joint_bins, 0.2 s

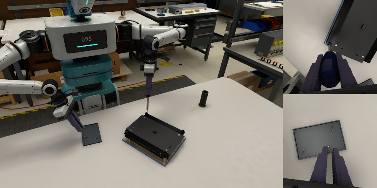R joints 68 58 -99 136 -125 59 21, 322 -124 78, 16 32 -93, 89 -46 0, 11. L joints 93 65 -88 130 -86 92 -54, 342 248 219, 1 -1 -100, 87 -50 1, 29. Torso joints 387. Base. Camera 1091 -165 782, -74 37 -57, 43 90 2

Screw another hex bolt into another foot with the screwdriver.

127 99 129 127 127 165 168 43 125 129 126 129 124 125 128 0 128 128 128 128
